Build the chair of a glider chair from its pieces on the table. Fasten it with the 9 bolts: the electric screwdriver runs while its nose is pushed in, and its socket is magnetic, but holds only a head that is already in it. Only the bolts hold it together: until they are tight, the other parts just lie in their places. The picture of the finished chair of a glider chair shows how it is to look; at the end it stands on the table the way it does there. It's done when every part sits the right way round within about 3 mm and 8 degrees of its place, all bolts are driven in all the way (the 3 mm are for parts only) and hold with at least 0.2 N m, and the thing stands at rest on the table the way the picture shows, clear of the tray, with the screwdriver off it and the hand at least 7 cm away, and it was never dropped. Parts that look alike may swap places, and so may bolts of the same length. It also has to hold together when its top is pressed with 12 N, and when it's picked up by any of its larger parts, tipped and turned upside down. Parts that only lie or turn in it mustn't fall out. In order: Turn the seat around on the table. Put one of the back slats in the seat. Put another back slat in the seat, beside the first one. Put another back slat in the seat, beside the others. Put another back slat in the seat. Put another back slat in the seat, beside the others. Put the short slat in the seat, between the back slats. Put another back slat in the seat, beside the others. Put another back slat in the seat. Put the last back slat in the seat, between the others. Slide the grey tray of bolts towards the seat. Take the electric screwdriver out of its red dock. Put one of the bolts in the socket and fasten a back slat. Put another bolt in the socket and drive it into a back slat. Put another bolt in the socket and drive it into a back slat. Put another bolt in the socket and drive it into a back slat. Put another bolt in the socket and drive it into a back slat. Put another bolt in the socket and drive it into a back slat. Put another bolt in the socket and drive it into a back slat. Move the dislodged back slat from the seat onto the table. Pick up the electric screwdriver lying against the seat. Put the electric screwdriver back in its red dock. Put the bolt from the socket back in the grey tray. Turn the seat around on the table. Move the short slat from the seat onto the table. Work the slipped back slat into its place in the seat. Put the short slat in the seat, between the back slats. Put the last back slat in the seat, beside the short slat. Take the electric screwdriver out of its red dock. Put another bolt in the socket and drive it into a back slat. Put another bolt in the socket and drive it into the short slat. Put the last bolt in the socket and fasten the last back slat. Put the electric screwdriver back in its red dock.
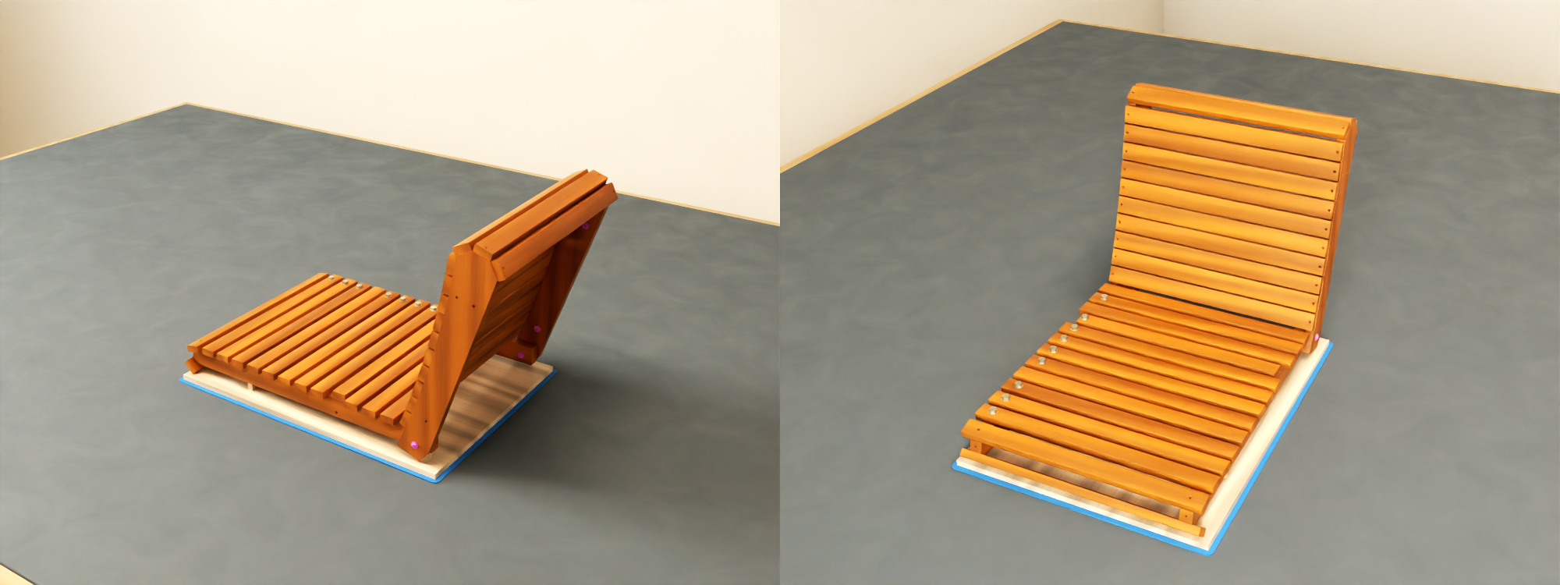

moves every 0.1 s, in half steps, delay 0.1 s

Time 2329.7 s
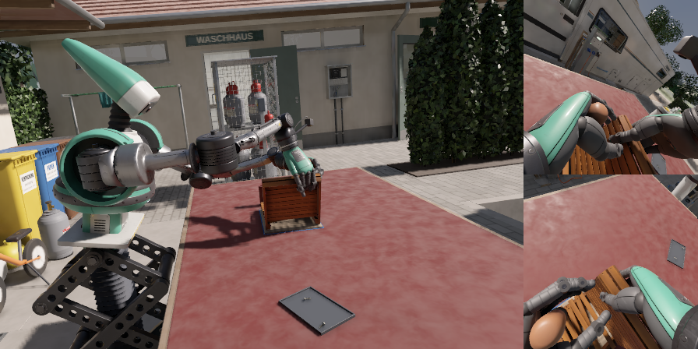C513 R531580540499589545549540422000t528549623i518575623m503553626r488553620l472602603e472535468 L538573546502525403400500498042t511495624i521438626m504437625r487437621l472435609e432580613

hold
hold
hold
Rr500501501 L496506469494498498500
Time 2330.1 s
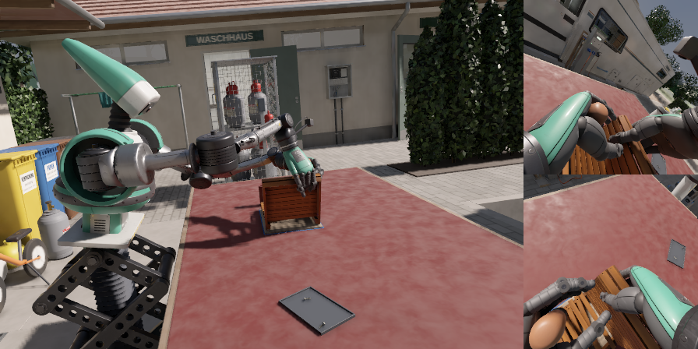C513 R531580540499589545549539422000t528549623i518575623m503553626r488552619l472603603e472535468 L538573546502525403400500498042t510495624i521438626m504437625r487437621l472435609e433580613

L499506468494490498500e493508500
L503506471495484497500
Rr500502501 L503506471495482497500
L503508471495482497500
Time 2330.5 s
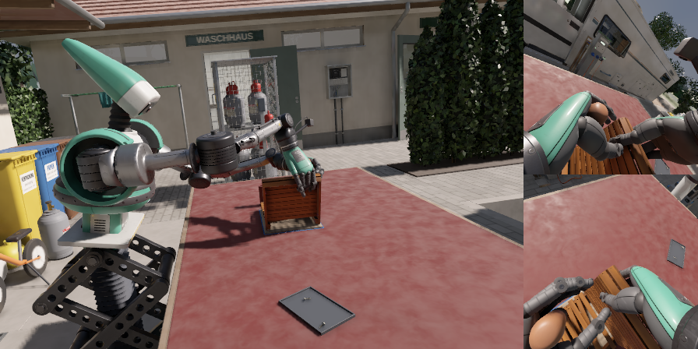C513 R531580540499589545549539422000t528549623i518575623m503553626r488553620l472603603e472535468 L539573547509525403400502491042t511494624i521438626m504437625r487437621l472435609e431580614

L503508471495480497500
L504508469495480497500
R501496498498502499500r500499499 L501500498498500499500
L501500498
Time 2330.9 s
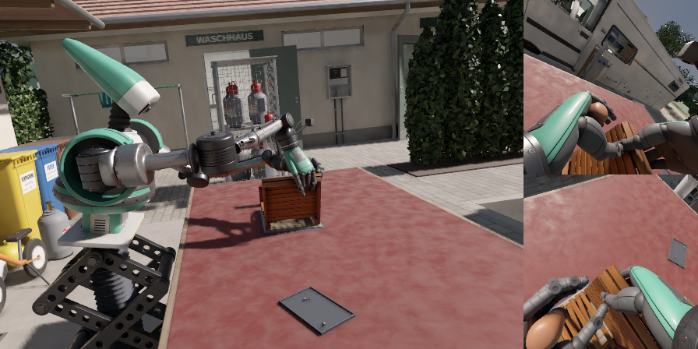C513 R531580540498589546549541423000t528550623i518575623m503554627r488555621l472602603e472535467 L541573548518524405402503482042t511494624i521438626m504437625r487437621l472435609e429579616

Rr500499499
Ri501484498r500498499
R498496506
Ri501483497m502484490
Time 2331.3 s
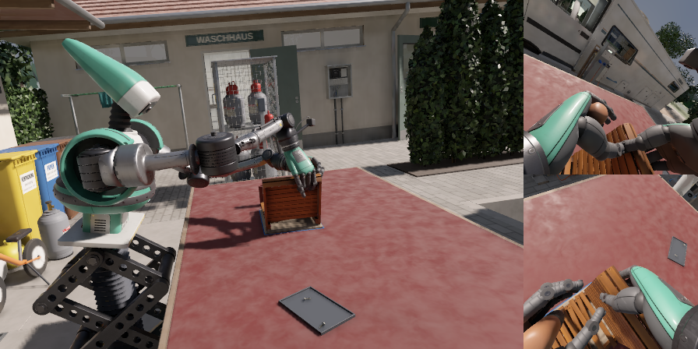C513 R532580539499588547547542423000t528547623i519572623m503552627r488553620l472602603e472536466 L541572549518524405402503482040t513492624i521438626m504437625r487437621l472435609e429579617

Rm502482490
hold
hold
Rt495539474m502484491
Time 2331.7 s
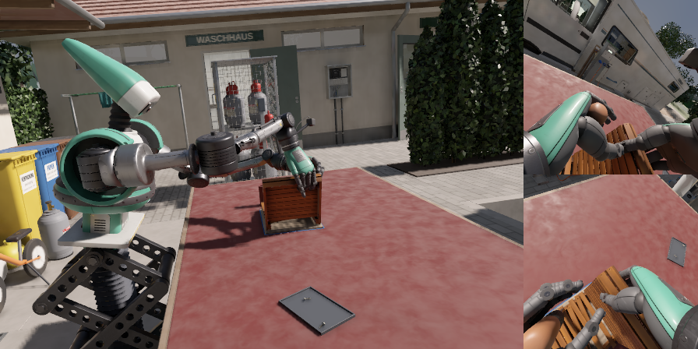C513 R532580539499588547547542422000t527548623i519571623m503552626r488552619l472602603e472535466 L541572549518524405402502482042t511494624i521438626m504437625r487437621l472435609e429579617

hold
Rt495539474m502482491
hold
hold
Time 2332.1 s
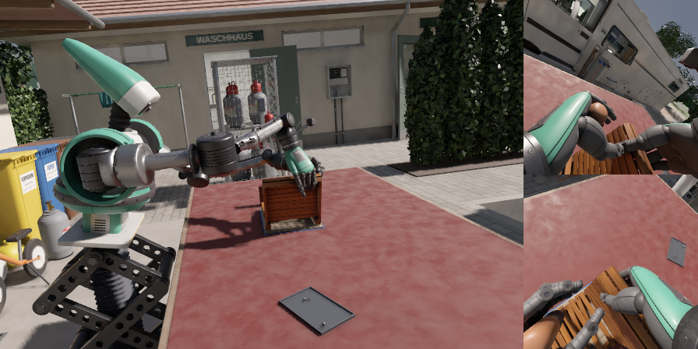C513 R532580539499588547547542422000t527548623i519570623m503552626r488552619l472602603e472535466 L541572549518524405402503482043t511495624i521438626m504437625r487437621l472435609e429579617

hold
hold
hold
hold
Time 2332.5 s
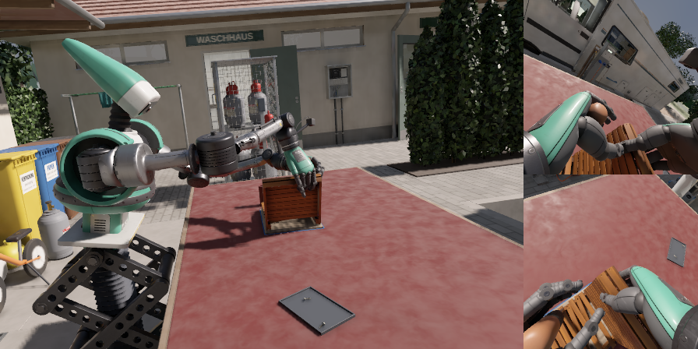C513 R532580539499589547547542422000t527548623i519570623m503552627r488552619l472602603e472535466 L541572549518524405402503482042t511495624i521438626m504437625r487437621l472435609e429579617

hold
hold
hold
hold
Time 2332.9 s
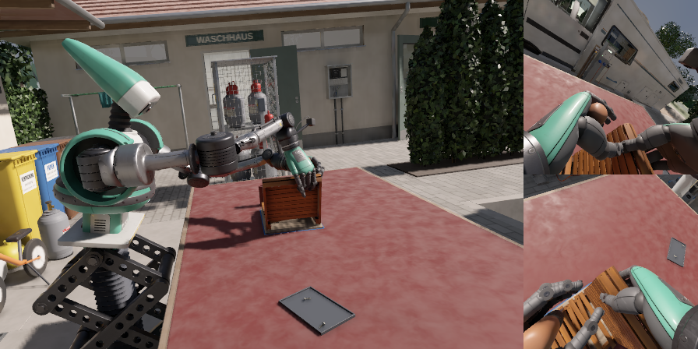C513 R532580539499589546547542422000t527548623i519570623m503552627r488552619l472602603e472535466 L541572549518524405402503482040t511493624i521438626m504437625r487437621l472435609e429579617

hold
hold
hold
Rt495539475
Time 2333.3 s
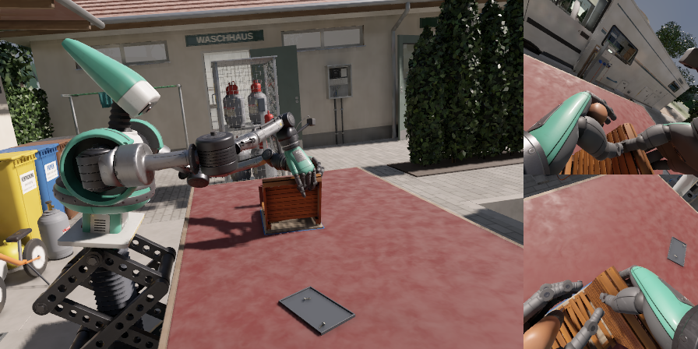C513 R532580539498588547547542423000t527548623i519570623m503552627r488552619l472602603e472535466 L541572549518524405402502482042t511494624i521438626m504437625r487437621l472435609e429579617

hold
hold
hold
hold
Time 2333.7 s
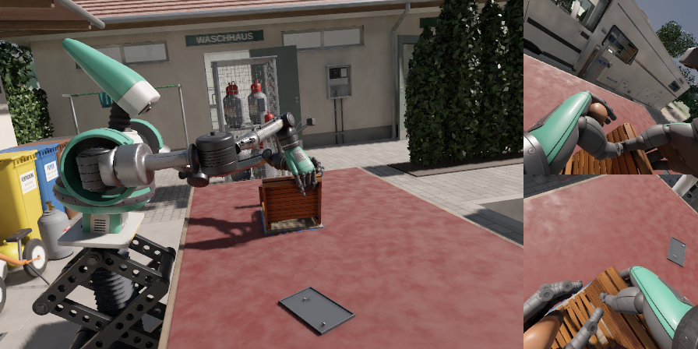C513 R532580539499588547547542422000t528548623i519570623m503552627r488552619l472602603e472535466 L541572549518525405402502482042t510494624i521438626m504437625r487437621l472435609e429579617

hold
Rt495539474m502484490
Rm502481490
hold
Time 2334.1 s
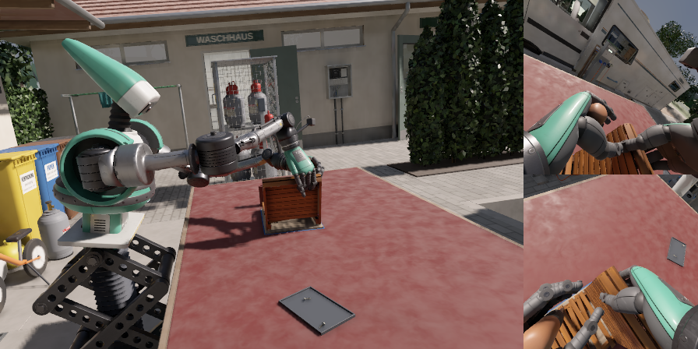C513 R532580539499588547547542422000t528549623i519571623m503553627r488552619l472602603e472535466 L541572549518525405402502482040t510493624i521438626m504437625r487437621l472435609e429579617

hold
Rm502484491
Rm502482491 Lt504479500
Rt495539475
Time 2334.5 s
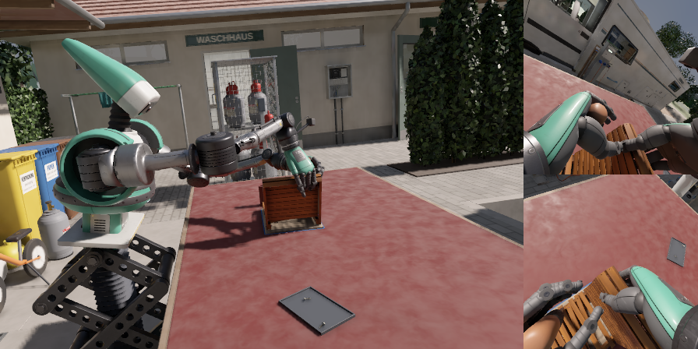C513 R532580539499588547547542422000t528548623i519570623m503552627r488552619l472602603e472535466 L541572549518525405402503482039t511491624i521438626m504437625r487437621l473435609e429579617

hold
Rr500501501
hold
Rr501499500 L499504487498500499500
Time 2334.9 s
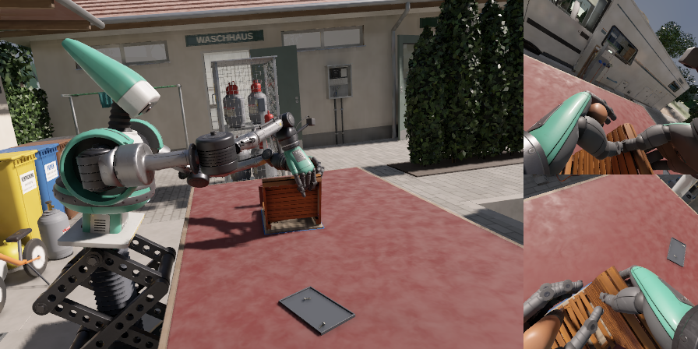C513 R532580539499589547547542422000t528548623i519571623m502551627r487554620l472602603e472535466 L541572549518525405402503482039t511491624i521438626m504437625r487437621l473435609e429579617

Rr501499500
L499504490
Rr501498499
hold
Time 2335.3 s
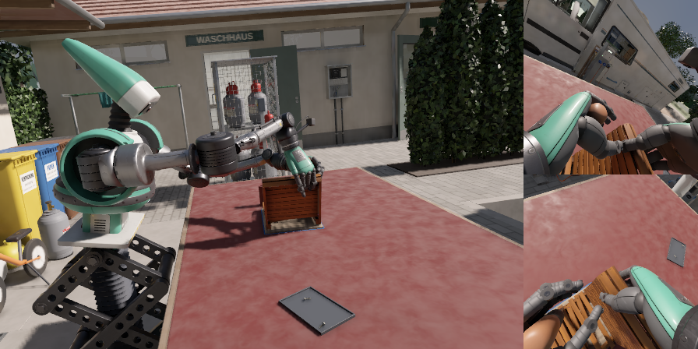C513 R532580539499589547547542422000t529548623i519571623m502551627r487556621l472602603e472535466 L541572549518525405402503482038t511490624i521438626m504437625r487437621l473435609e429579617

Rr501496498
Rr501495498
hold
hold
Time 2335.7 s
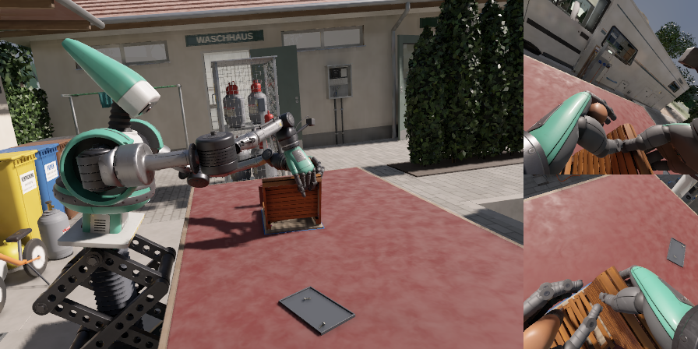C513 R532580539499589546547541422000t529548623i519570623m502551627r487556621l472602603e472535467 L541572549518524405402503482035t512488625i521438626m504437625r487437621l472435609e429579617

L498504489
hold
hold
hold
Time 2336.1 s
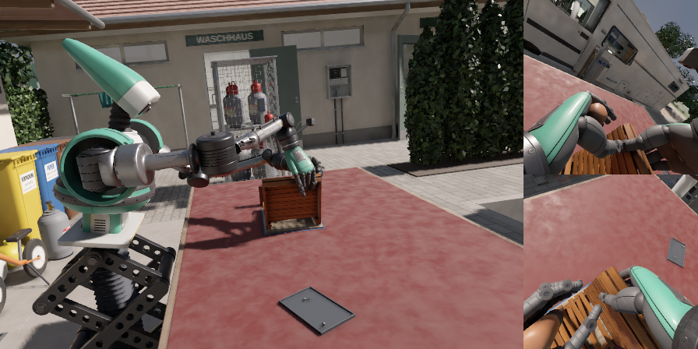C513 R532580539499589546548541422000t529548623i519570623m502551627r487555621l472602603e472535466 L541572549518524405402503482038t512490624i521438626m504437625r487437621l473435609e429579617

hold
hold
hold
hold
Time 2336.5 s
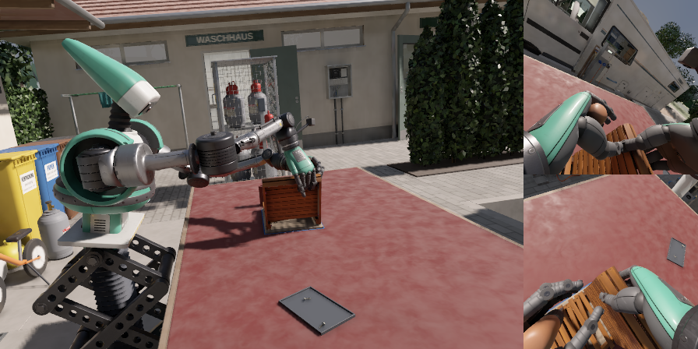C513 R532580539499589546547541422000t529548623i519570623m502551627r487555621l472602603e472535467 L541572549518524405402503482038t511491624i521438626m504437625r487437621l473435609e429579617

Lt504475500
Lt504475501
hold
hold
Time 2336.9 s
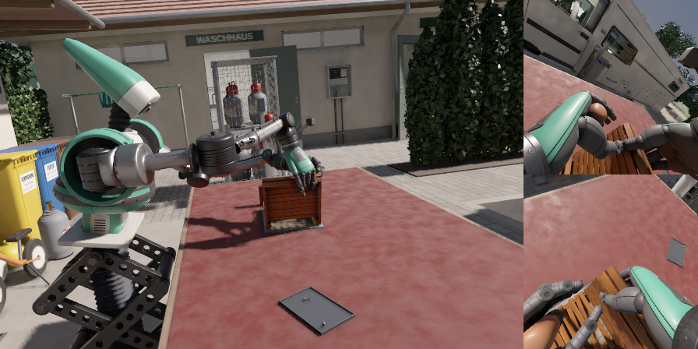C513 R532580539499589546547541422000t529548623i519570623m502551627r487555621l472602603e472535466 L541572549518524405402503482039t511492624i521438626m504437625r487437621l473435609e429579617

Lt504478500
hold
Lt503479500
Lt503479500
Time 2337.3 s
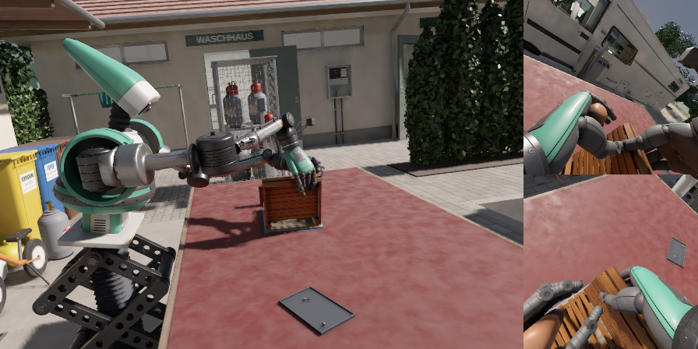C513 R532580539499589546547541422000t529548623i519570623m502551627r487555621l472602603e472535466 L541572549518524405402503482037t512490624i521438626m504437625r487437621l473435609e429579617

Rm503483491
hold
hold
hold
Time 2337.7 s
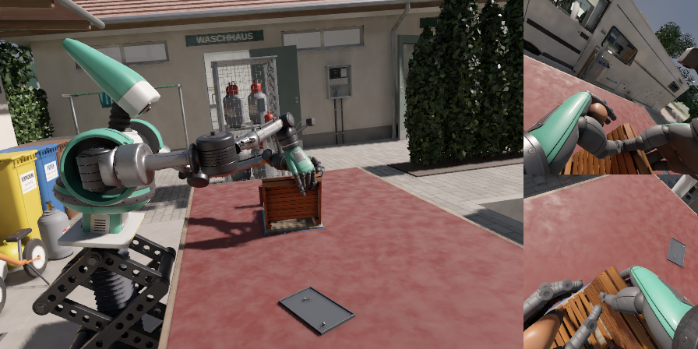C513 R532580539499589546547541422000t529548623i519570623m503551627r488555621l472602603e472535467 L541572549518524405402503482037t512489624i521438626m504437625r487437621l473435609e429579617

Rr500499500
hold
Rr500501500
Rr500502501
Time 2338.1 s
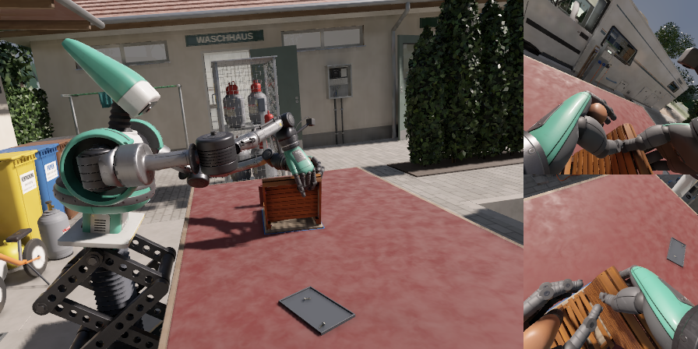C513 R532580539498588547547542422000t529549623i519571623m503552627r488553620l472602603e472535466 L541572549518524405402503482036t512489624i521438626m504437625r487437621l472434609e429579617

hold
Rr500499500
Rr500499499
Rr500500499
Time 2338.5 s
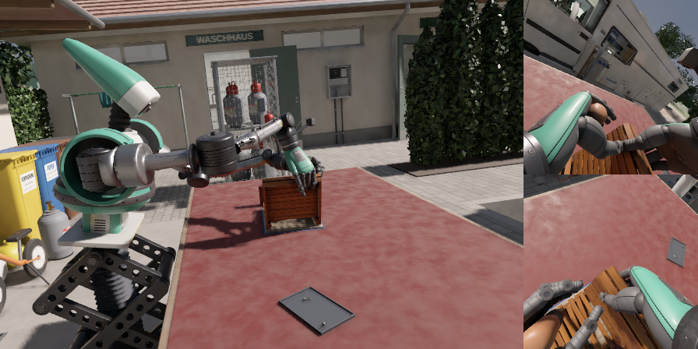C513 R532580539499589546547541422000t529549623i519570623m503552627r488554621l472602603e472535467 L541572549518524405402503482037t511490624i521438626m504437625r487437621l473435609e429579617

Rr500501500
Rr500498500
hold
Rr500498499
